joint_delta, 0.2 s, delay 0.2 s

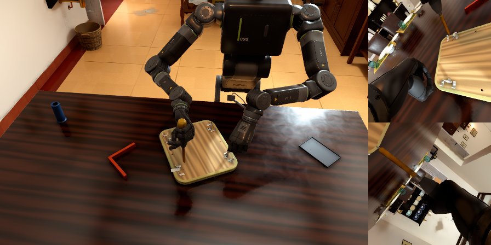R joints 36 42 -37 95 -4 -29 -34, 659 -301 227, 86 -50 -8, 49 87 -6, 0, tips 15 55 118, 23 47 125, 5 38 119, -10 39 73, -22 37 70. L joints 63 10 -71 80 38 -66 37, 543 -69 100, 0 0 -100, -87 50 0, 0, tips 18 -41 106, 20 -51 108, 7 -44 68, -10 -42 60, -21 -40 54. Torso joints 304. Base. Camera 1299 -185 943, -73 -8 -68, -11 99 -1

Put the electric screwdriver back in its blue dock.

R530519485518541474490500t502511494i496490495m500500500r500501493l501502489 Lt500498500i500503498m500500500r500500500l500500500 B500500500
